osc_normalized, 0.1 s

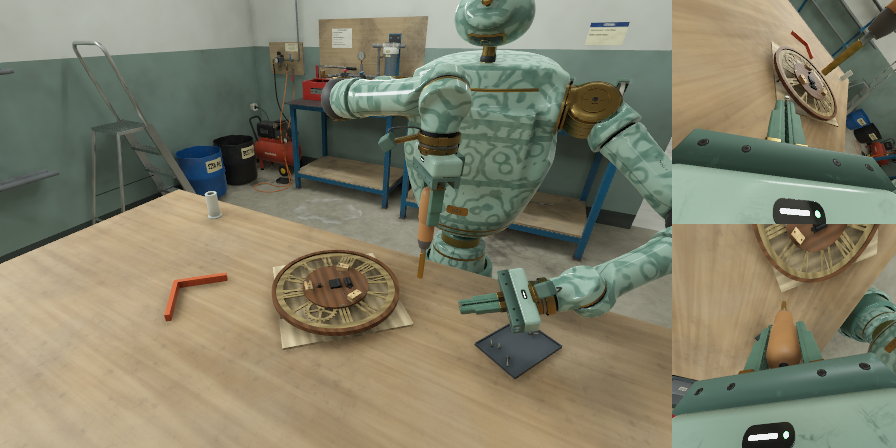R 516 13 277, 0 0 -100, -81 -58 0, 34. L 513 108 91, 34 -89 -31, -78 -45 43, 2. Base. Camera 1099 160 578, -75 -45 -49, -51 86 -1

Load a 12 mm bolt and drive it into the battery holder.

[0.018, 0.053, 0.007, 0.000, 0.000, 0.000, 0.56, 0.009, -0.033, 0.013, -0.012, -0.171, -0.043, 1.00, 0.000, 0.000, 0.000]
